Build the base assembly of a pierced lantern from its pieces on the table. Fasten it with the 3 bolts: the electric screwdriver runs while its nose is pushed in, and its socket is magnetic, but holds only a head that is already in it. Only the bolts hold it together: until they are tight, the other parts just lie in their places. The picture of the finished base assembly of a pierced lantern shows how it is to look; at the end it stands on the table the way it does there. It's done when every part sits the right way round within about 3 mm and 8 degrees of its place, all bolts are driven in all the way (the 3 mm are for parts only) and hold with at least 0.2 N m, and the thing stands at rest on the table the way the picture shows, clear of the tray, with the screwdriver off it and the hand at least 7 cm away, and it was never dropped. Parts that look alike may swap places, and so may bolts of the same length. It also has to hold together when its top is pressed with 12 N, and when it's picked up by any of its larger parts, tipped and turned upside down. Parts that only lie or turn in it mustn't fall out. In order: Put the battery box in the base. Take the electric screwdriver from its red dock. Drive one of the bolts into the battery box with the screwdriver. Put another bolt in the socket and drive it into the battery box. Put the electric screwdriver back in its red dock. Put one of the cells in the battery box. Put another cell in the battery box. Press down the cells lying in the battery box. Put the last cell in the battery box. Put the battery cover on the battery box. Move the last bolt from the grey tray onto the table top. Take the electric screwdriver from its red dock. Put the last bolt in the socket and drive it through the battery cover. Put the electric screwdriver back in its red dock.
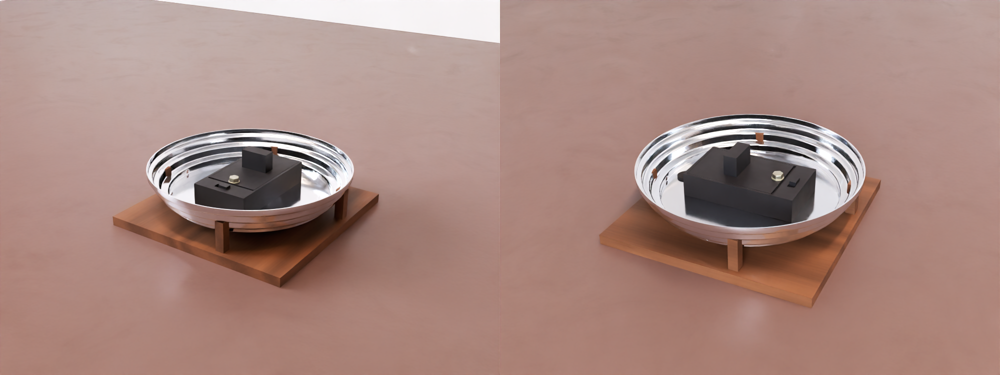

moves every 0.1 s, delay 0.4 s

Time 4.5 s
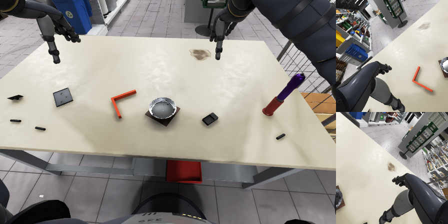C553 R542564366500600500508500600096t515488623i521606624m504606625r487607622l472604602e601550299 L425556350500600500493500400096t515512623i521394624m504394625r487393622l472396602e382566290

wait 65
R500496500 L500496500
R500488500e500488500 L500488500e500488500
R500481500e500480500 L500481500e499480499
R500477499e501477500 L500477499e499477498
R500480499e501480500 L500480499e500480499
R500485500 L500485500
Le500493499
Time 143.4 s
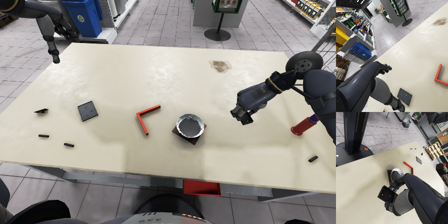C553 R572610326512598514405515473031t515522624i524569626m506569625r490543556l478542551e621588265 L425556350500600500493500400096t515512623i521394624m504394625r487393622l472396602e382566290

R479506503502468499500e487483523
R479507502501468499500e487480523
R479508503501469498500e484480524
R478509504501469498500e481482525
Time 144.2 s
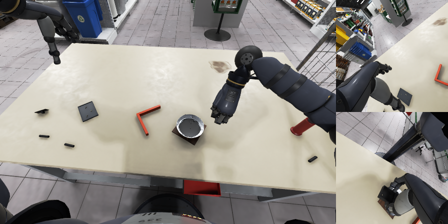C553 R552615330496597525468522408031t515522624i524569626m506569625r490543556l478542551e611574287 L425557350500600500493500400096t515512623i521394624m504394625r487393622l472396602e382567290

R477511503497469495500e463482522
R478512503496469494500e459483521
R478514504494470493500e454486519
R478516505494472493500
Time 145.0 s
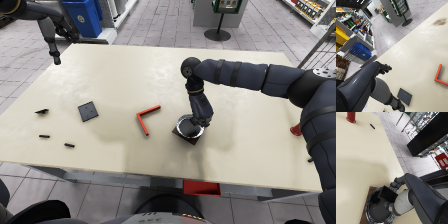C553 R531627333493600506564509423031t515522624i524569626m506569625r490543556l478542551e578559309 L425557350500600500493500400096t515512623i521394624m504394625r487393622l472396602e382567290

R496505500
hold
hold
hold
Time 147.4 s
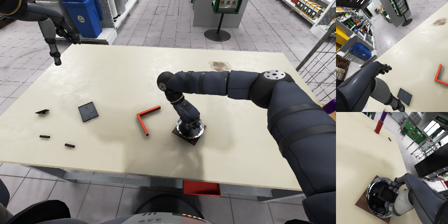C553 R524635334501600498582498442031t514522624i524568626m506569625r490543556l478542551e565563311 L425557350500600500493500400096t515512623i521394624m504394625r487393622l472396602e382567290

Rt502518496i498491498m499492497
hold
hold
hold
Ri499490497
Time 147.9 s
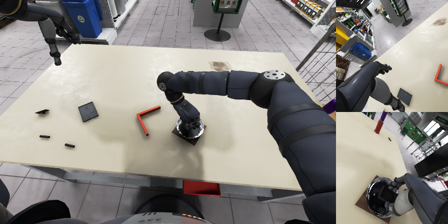C553 R524635334501600498582498442031t514522624i525568625m506569625r490543556l478542551e565563311 L425557350500600500493500400096t515512623i521394624m504394625r487393622l472396602e382567290

hold
hold
hold
hold
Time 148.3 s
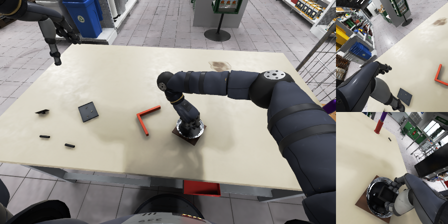C553 R524635334501600498582498442031t514522624i524568625m506569625r490543556l478542551e565563311 L425557350500600500493500400096t515512623i521394624m504394625r487393622l472396602e382567290

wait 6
Rt503518496
hold
hold
Rt502518496
hold
hold
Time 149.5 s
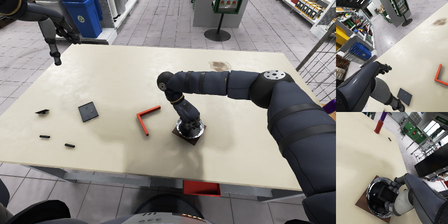C553 R524635334501600498582498442031t515522624i524568625m506569625r490543556l478542551e565563311 L425557350500600500493500400096t515512623i521394624m504394625r487393622l472396602e382567290

Rt501518496
hold
hold
hold
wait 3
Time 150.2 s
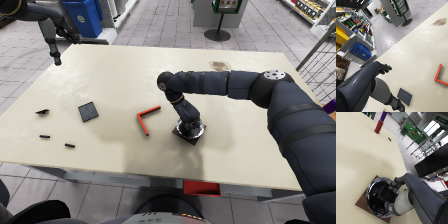C553 R524635334501600498582498442031t515522624i524568625m506568625r490543556l478542551e565563311 L425557350500600500493500400096t515512623i521394624m504394625r487393622l472396602e382567290

hold
hold
hold
hold
hold
hold
hold
hold
hold
hold
hold
Rt502518496
hold
hold
Rm500492497
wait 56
Ri498490498
R500500498 B502500500
R500500494 B505500500
R500500492 B509500500
R500500490 B511500500
R499500490 B511500500
R499500491 B509500501
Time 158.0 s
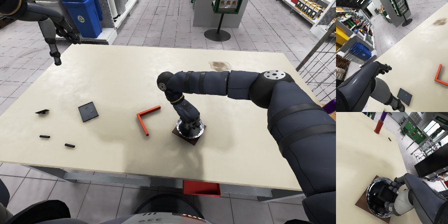C553 R524635334501600498582498443031t515522624i524568625m506568625r490543556l478542551e565563311 L425557350500600500493500400096t515512623i521394624m504394625r487393622l472396602e382567290

R500500493 B506500501
hold
R500499499 B500500500
R500499501
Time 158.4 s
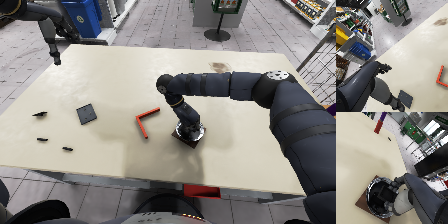C553 R524635329501600498582498443031t515522624i524568626m506568625r490543556l478542551e567563310 L425558350500600500493500400096t515512623i521394624m504394625r487393622l472396602e382567289

hold
hold
hold
hold
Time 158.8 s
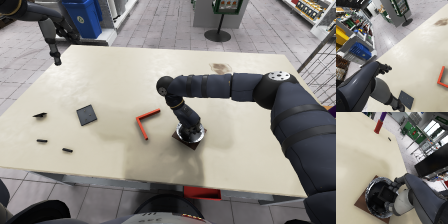C553 R523635328501600498582498442031t515522624i524568626m506568625r490543556l478542551e567563311 L425557350500600500493500400096t515512623i521394624m504394625r487393622l472396602e382567290

hold
hold
hold
hold
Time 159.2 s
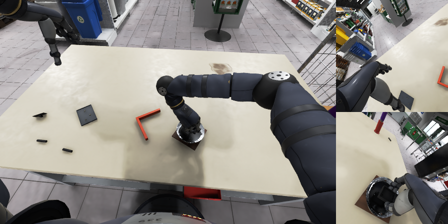C553 R524635328501600498582498442031t515522624i524568626m506568625r490543556l478542551e567563311 L425557350500600500493500400096t515512623i521394624m504394625r487393622l472396602e382567290

hold
hold
Rt501518496
hold
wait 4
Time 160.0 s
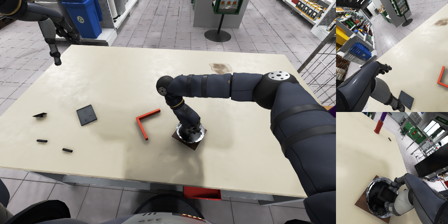C553 R523635328501600498582498442031t515522624i524568626m506568625r490543556l478542551e567563311 L425557350500600500493500400096t515512623i521394624m504394625r487393622l472396602e382567290

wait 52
R500500502 B499500500
R500500504 B497500499
B500500500
hold
hold
hold
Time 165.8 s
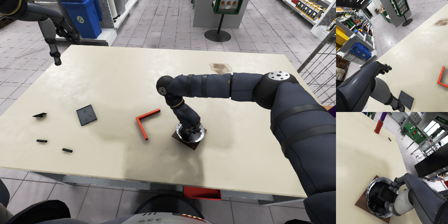C553 R523635329501600498582498443031t515522624i524568626m506568625r490543556l478542551e567563310 L425558350500600500493500400096t515512623i521394624m504394625r487393622l472396602e382567289

hold
hold
hold
hold
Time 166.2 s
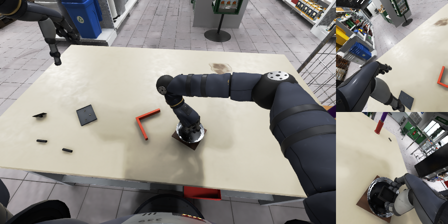C553 R523635329501600498582498443031t515522624i524568626m506568625r490543556l478542551e567563310 L425558350500600500493500400096t515512623i521394624m504394625r487393622l472396602e382567289

hold
hold
hold
Rt501518496
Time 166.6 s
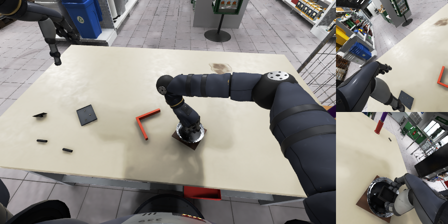C553 R523635329501600498582498442031t515522624i524568626m506568625r490543556l478542551e567563311 L425557350500600500493500400096t515512623i521394624m504394625r487393622l472396602e382567290

hold
hold
hold
hold
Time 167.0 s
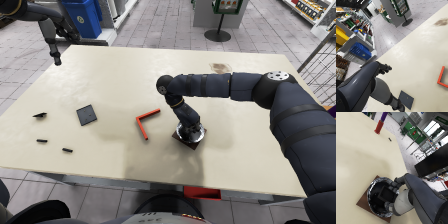C553 R523635329501600498582498442031t515522624i524568625m506568625r490543556l478542551e567563311 L425557350500600500493500400096t515512623i521394624m504394625r487393622l472396602e382567290

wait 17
Rm500493498
hold
hold
Rt502518496
Rm500492497
hold
hold
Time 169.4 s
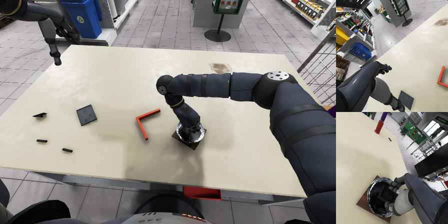C553 R523635329501600498582498442031t514522624i524568626m506569625r490543556l478542551e567563311 L425557350500600500493500400096t515512623i521394624m504394625r487393622l472396602e382567290

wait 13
Rt503518496
hold
hold
hold
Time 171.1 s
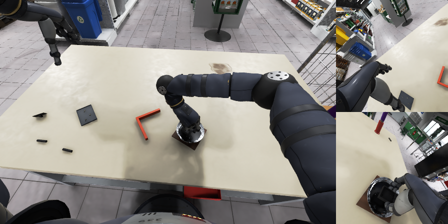C553 R523635329501600498582498442031t514522624i524568626m506568625r490543556l478542551e567563311 L425557350500600500493500400096t515512623i521394624m504394625r487393622l472396602e382567290

Rt501518496
hold
hold
hold
hold
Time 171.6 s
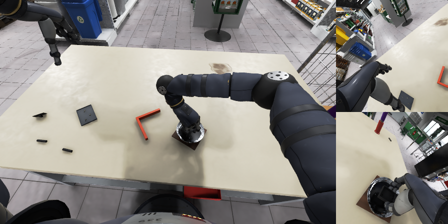C553 R523635329501600498582498442031t515522624i524568626m506568625r490543556l478542551e567563311 L425557350500600500493500400096t515512623i521394624m504394625r487393622l472396602e382567290

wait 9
Ri500490498
hold
hold
Ri498491497
hold
hold
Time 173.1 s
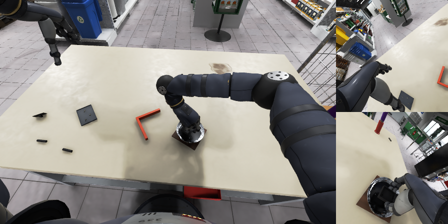C553 R523635329501600498582498442031t515522624i524568626m506568625r490543556l478542551e567563311 L425557350500600500493500400096t515512623i521394624m504394625r487393622l472396602e382567290

hold
hold
hold
hold
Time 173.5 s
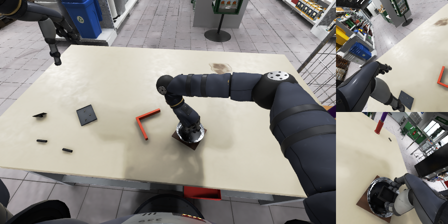C553 R523635329501600498582498442031t515522624i524568625m506568625r490543556l478542551e567563311 L425557350500600500493500400096t515512623i521394624m504394625r487393622l472396602e382567290

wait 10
Ri499491498
hold
hold
Rt502518496
hold
hold
hold
hold
hold
hold
Rm499493498
hold
hold
hold
hold
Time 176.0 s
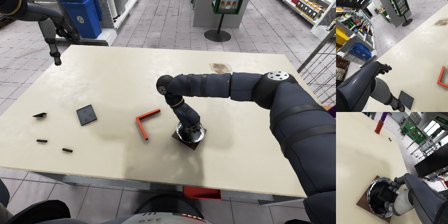C553 R523635329501600498582498442031t515522624i524568625m506568625r490543556l478542551e567563311 L425557350500600500493500400096t515512623i521394624m504394625r487393622l472396602e382567290

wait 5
R501500500
R503503500
R505507500500501501500
R507512500499502501500
R508515500
R506512500
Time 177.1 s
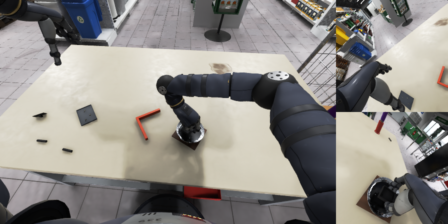C553 R524635329501600498582498442032t515522624i524568625m506569625r490543556l478542551e567564311 L425557350500600500493500400096t515512623i521394624m504394625r487393622l472396602e382567290

R502508500500501500500
R500504500
R500502499500500500500
R500500499
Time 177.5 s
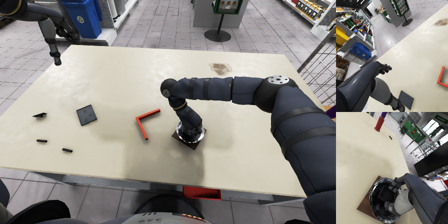C553 R527641329500600497581499441032t515522624i524568625m506569625r490543556l478542551e569567310 L425557350500600500493500400096t515512623i521394624m504394625r487393622l472396602e382567289

hold
Rt501518496
hold
hold
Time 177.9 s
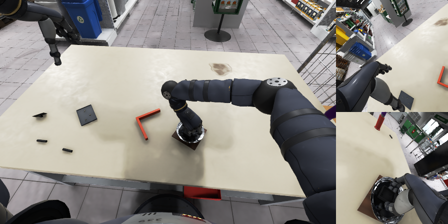C553 R527642329500600497580498441032t515522624i524568625m506569625r490543556l478542551e569567310 L425557350500600500493500400096t515512623i521394624m504394625r487393622l472396602e382567290

Rm500492497
R500500500
Rt502518496
R500502500
R500504499
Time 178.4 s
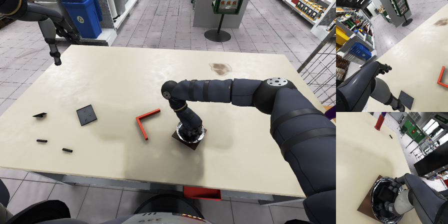C553 R527642329500600497580498441031t515522624i524568625m506569625r490543556l478542551e569567310 L425557350500600500493500400096t515512623i521394624m504394625r487393622l472396602e382567290

R501505498
R502505498
R503505499500499500500
R502504500499498500500
